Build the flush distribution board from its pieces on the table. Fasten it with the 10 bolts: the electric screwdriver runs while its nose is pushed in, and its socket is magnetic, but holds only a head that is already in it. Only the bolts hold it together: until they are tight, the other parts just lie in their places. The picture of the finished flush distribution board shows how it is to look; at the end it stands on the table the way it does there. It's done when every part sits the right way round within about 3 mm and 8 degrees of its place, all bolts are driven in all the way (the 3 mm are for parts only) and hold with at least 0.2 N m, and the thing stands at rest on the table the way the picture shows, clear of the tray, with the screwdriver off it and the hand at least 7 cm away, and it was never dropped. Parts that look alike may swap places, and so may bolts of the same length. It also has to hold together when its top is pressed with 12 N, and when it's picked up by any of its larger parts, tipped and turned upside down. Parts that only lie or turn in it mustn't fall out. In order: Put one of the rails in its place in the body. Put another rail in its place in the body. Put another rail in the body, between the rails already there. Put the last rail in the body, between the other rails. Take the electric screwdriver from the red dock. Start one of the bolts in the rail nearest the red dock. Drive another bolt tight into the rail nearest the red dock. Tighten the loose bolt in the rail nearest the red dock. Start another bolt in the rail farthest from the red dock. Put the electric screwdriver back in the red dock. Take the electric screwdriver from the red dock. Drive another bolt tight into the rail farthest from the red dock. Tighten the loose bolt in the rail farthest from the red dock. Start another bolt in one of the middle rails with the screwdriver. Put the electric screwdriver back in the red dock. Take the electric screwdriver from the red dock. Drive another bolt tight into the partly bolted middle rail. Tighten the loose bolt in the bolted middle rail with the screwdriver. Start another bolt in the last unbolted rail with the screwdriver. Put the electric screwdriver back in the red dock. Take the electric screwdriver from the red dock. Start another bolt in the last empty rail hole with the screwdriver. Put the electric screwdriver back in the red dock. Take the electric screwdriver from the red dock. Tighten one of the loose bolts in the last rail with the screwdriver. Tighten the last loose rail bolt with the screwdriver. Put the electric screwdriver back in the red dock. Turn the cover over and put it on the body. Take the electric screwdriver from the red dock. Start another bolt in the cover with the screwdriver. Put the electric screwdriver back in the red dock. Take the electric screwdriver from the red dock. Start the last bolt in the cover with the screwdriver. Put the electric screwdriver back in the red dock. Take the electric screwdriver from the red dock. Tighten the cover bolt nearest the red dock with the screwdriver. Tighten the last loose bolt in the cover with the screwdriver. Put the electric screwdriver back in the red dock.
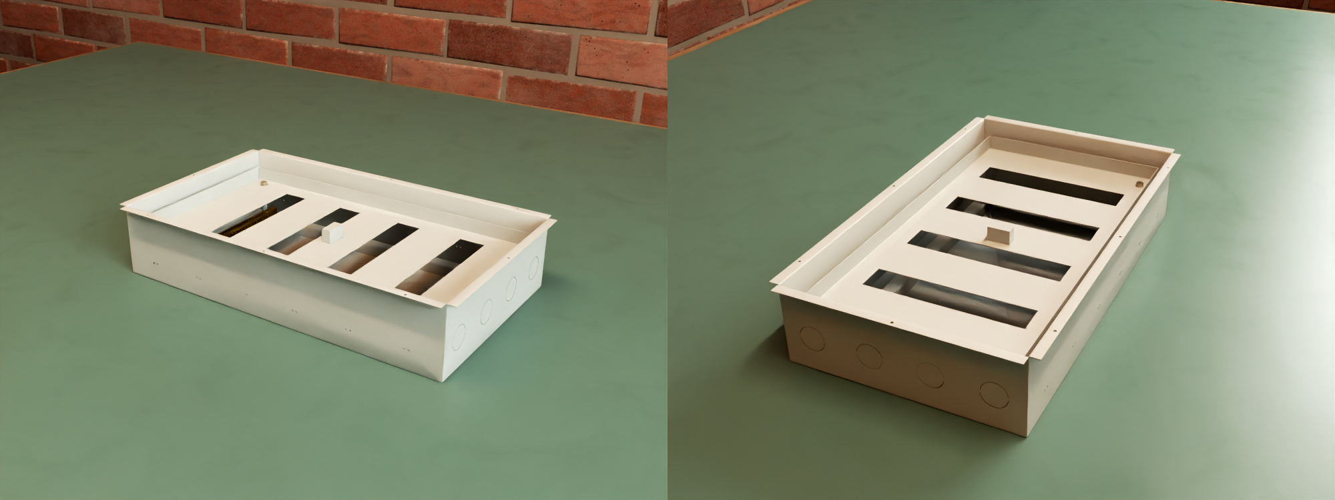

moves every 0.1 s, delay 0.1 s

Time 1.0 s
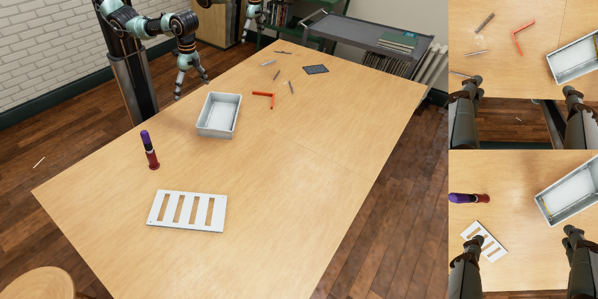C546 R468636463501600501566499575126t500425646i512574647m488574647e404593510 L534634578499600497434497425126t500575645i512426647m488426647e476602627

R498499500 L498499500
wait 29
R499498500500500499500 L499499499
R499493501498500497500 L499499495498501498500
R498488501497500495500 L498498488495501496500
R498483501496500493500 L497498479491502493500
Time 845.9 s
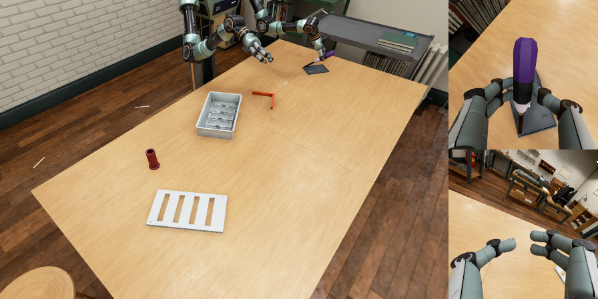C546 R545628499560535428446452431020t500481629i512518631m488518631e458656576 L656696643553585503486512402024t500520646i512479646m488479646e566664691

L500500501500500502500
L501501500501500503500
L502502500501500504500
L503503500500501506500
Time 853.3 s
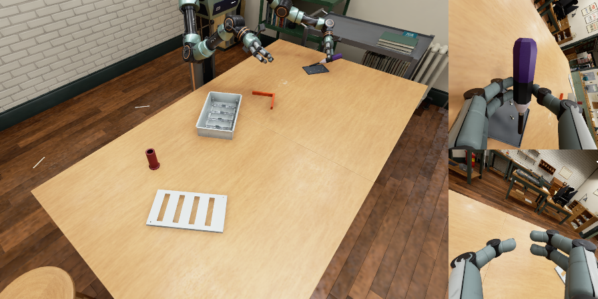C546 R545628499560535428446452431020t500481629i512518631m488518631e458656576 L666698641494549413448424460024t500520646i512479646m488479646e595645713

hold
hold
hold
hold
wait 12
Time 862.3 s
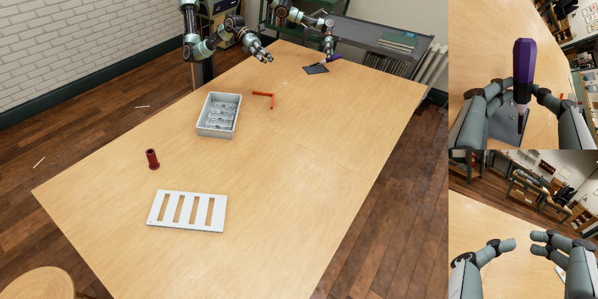C546 R545628499560535428446452431020t500481629i512518631m488518631e458656576 L666698641494549413449424460024t500520646i512479646m488479646e595645713

Li500519493
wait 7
L499496500
L500493500
L500488500499501501500
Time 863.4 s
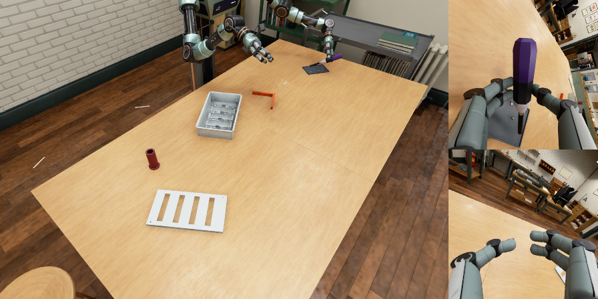C546 R545628499560535428446452431020t500481629i512518631m488518631e458656576 L666697640494549413449424460024t500520646i512479646m488479646e596645713

L501483500
L501481500
L499480501
L496483502
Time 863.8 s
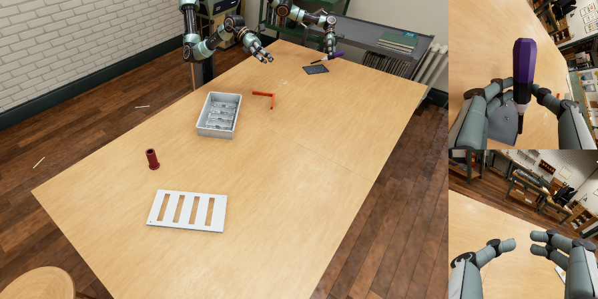C546 R545628499560535428446452431020t500481629i512518631m488518631e458656576 L667692640493549413449423461024t500520646i512479646m488479646e596644713

L495490502501500499500
L495494502
hold
hold
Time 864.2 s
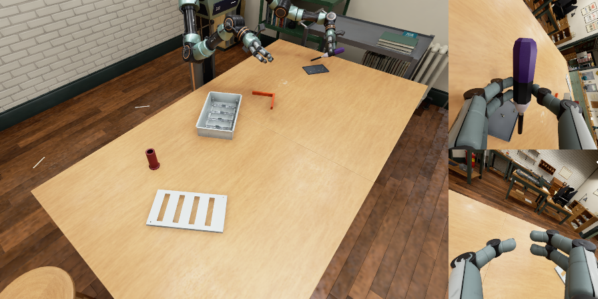C546 R545628499560535428446452431020t500481629i512518631m488518631e458656576 L666687640494550413448424460024t500520646i512479646m488479646e594647716

hold
hold
hold
hold
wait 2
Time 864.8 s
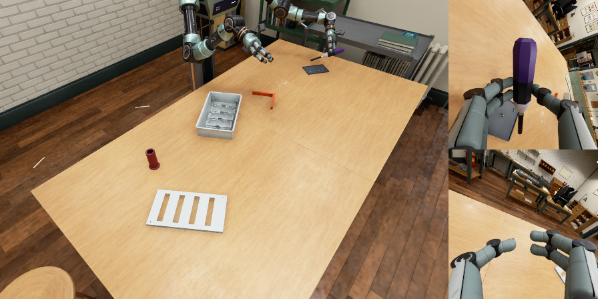C546 R545628499560535428446452431020t500481629i512518631m488518631e458656576 L666687641494550413448424460024t500520646i512479646m488479646e594647716

B500497500
B499492500
B498484500
B498476500
Lt500477490 B498468500
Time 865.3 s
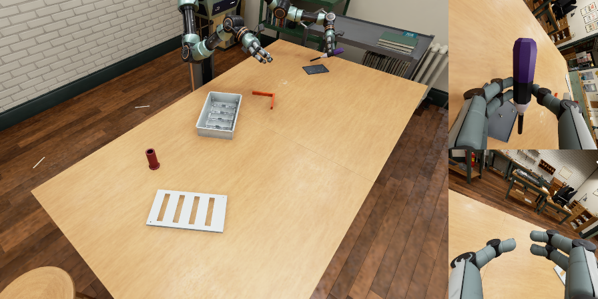C546 R544628497560535428446451431020t500481629i512518631m488518631e455656574 L664688639493549413449424461024t500520646i512479646m488479646e592647714

B497461500
B496456500
B495451500
B495445499
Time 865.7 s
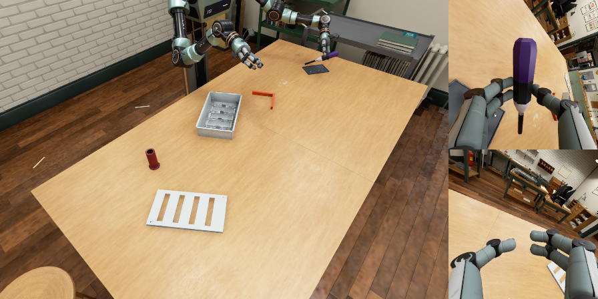C546 R531628485560535428446452431020t500481629i512518631m488518631e444656562 L652687627494550413448424460024t500520646i512479646m488479646e580647703

B494440499
B494435500
B494433500
B494432500
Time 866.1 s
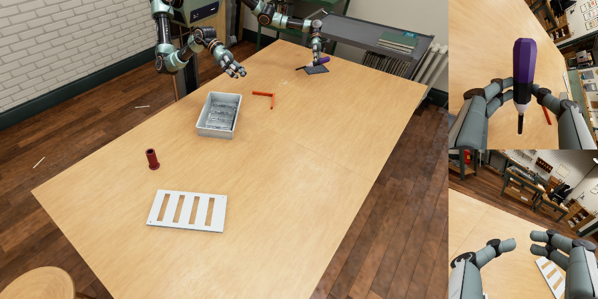C546 R512628467560535428446452431020t500481629i512518631m488518631e425656544 L633688609493549413448424461024t500520646i512479646m488479646e561647684

B494430499
B494429500
B494431500
B493430500
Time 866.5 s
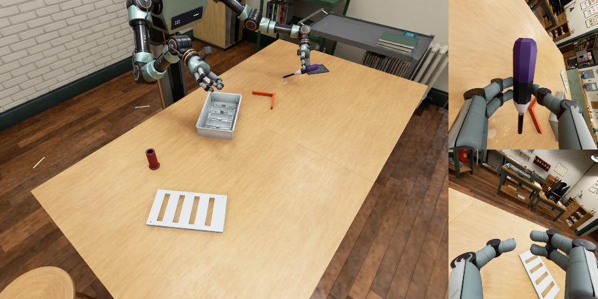C546 R490628446560535428446452431020t500481629i512518631m488518631e403656523 L611687587493550413448424461024t500520646i512479646m488479646e540647663

B494434499
B494436499
B495442500
B495445500
